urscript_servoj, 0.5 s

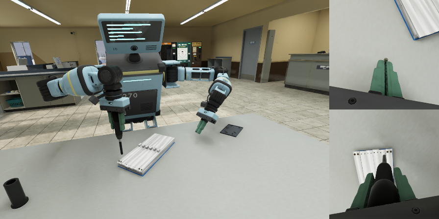R joints 120 28 -79 92 -90 101 100, 539 -128 203, 2 -1 -100, -59 -81 0, 34. L joints 116 75 -104 115 -70 47 -51, 457 275 74, 15 -58 -80, -97 -23 -1, 2. Torso joints 371. Base. Camera 1173 -84 474, -92 23 -32, 25 97 -4
servoj([2.1027, 0.4959, -1.3854, 1.6133, -1.5728, 1.7626, 1.7447]) # right
rq_move(176) # right
servoj([2.0171, 1.3126, -1.8097, 1.9991, -1.2230, 0.8132, -0.8847]) # left
rq_move(251) # left
set_torso([0.371])
set_base([0.000, 0.000, 0.0000])

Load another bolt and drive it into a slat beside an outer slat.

servoj([2.1218, 0.4949, -1.3755, 1.6135, -1.5629, 1.7767, 1.7475]) # right
rq_move(254) # right
servoj([1.9902, 1.1225, -1.7957, 1.8263, -0.8323, 0.8841, -1.3560]) # left
rq_move(255) # left
set_torso([0.364])
